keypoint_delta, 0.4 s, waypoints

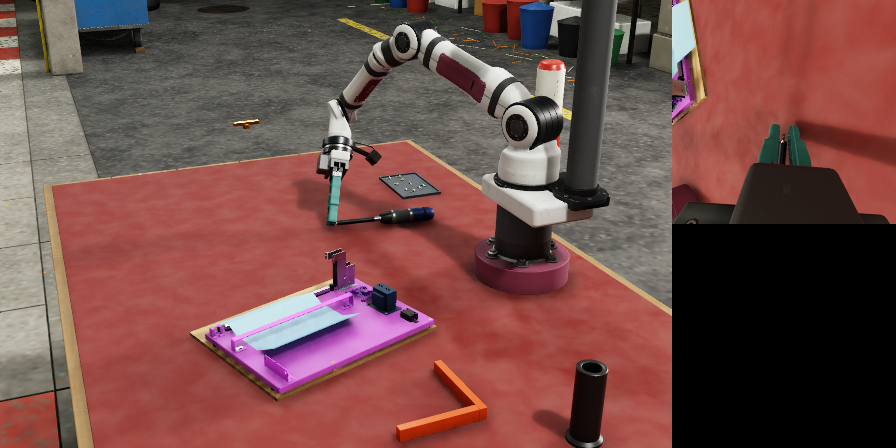R -19 672 1642, -10 77 -62, -19 60 78, 10. Camera 1456, -1 38 92, 100 2 0

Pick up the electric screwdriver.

R504486507499495495498503504
